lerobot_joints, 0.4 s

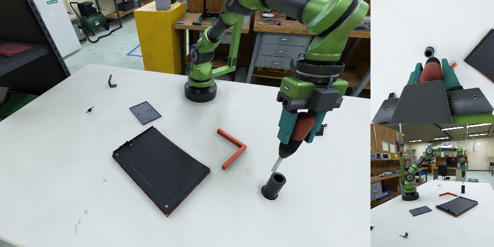R joints -1 38 -22 55 -16 89 -17, 558 -116 254, 21 -12 -97, -43 -90 1, 41. Camera 678 -441 542, -65 33 -69, 47 88 -2
{"j1.pos": -0.9, "j2.pos": 38.0, "j3.pos": -21.6, "j4.pos": 55.0, "j5.pos": -16.3, "j6.pos": 89.4, "j7.pos": -17.2, "grip.pos": 43}

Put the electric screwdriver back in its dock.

{"j1.pos": 0.0, "j2.pos": 41.0, "j3.pos": -19.5, "j4.pos": 51.0, "j5.pos": -15.5, "j6.pos": 90.3, "j7.pos": -21.6, "grip.pos": 33}
